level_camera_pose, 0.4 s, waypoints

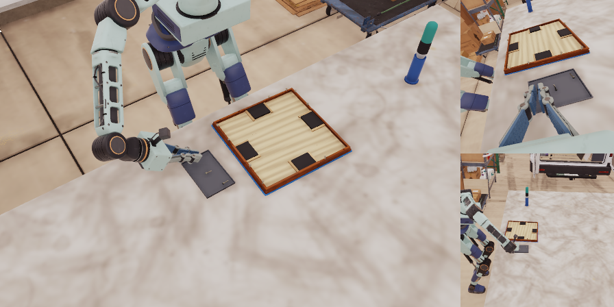R -120 1049 844, 67 63 40, 52 0 -85, 6. Base. Camera 1099, -1 78 63, 100 1 0
R470762461567563540552500415006 B500500500

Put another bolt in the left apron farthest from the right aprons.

R490757466531584544582500443005
